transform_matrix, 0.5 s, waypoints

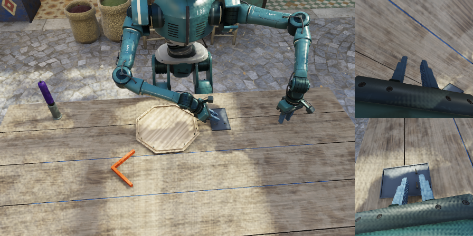R 405 120 58, -7 75 -66, 100 10 1, 24. L 494 421 113, 0 0 -100, 34 -94 0, 30. Base. Camera 1289 -153 1064, -66 6 -75, 9 100 0
right matrix: -0.073 0.995 -0.067 0.405 0.659 0.099 0.746 0.120 0.749 0.010 -0.663 0.058; gripper: 0.024
left matrix: 0.940 0.342 -0.001 0.494 0.342 -0.940 -0.001 0.421 -0.001 0.001 -1.000 0.113; gripper: 0.030
base: 0.000 0.000 0.000

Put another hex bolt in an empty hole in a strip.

right matrix: -0.068 0.995 -0.071 0.405 0.639 0.098 0.763 0.122 0.766 0.006 -0.642 0.042
